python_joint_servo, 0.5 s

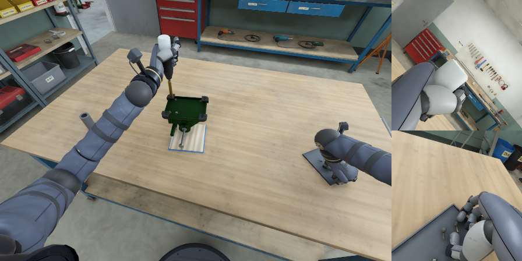R joints 58 53 -84 75 48 -95 161, 502 -500 -1, 19 -15 -97, -61 -79 1, 11, tips 18 29 106, 17 66 108, 6 43 74, -10 40 66, -21 39 60. L joints 37 29 -31 104 -6 -28 132, 682 119 382, 60 -80 8, -78 -60 -15, 0, tips 36 -63 104, 19 -34 73, 5 -33 73, -8 -28 70, -21 -27 68. Torso joints 689. Base. Head 7 50. Camera 127 10 636, 64 8 -77, 12 -99 0
right.servo_j([1.004, 0.921, -1.467, 1.307, 0.845, -1.656, 2.814])
right.gripper.move(0.011)
right.move_thumb(0.018, 0.029, 0.106)
right.move_index(0.017, 0.066, 0.108)
right.move_middle(0.006, 0.043, 0.074)
right.move_ring(-0.010, 0.040, 0.066)
right.move_little(-0.021, 0.039, 0.060)
left.servo_j([0.642, 0.513, -0.547, 1.811, -0.109, -0.496, 2.299])
left.gripper.move(0.000)
left.move_thumb(0.036, -0.063, 0.104)
left.move_index(0.019, -0.034, 0.073)
left.move_middle(0.005, -0.033, 0.073)
left.move_ring(-0.008, -0.028, 0.070)
left.move_little(-0.021, -0.027, 0.068)
torso.move(0.689)
base.move(0.000, 0.000, 0.000)
head.move(0.123, 0.873)

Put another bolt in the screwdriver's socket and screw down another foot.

right.servo_j([1.002, 0.923, -1.466, 1.307, 0.847, -1.652, 2.815])
right.gripper.move(0.002)
right.move_thumb(0.018, 0.034, 0.106)
right.move_index(0.018, 0.058, 0.108)
right.move_ring(-0.010, 0.041, 0.066)
left.servo_j([0.648, 0.517, -0.553, 1.811, -0.104, -0.500, 2.296])
left.move_thumb(0.034, -0.074, 0.096)
left.move_index(0.021, -0.044, 0.053)
left.move_middle(0.005, -0.044, 0.052)
left.move_ring(-0.010, -0.042, 0.050)
left.move_little(-0.022, -0.040, 0.047)
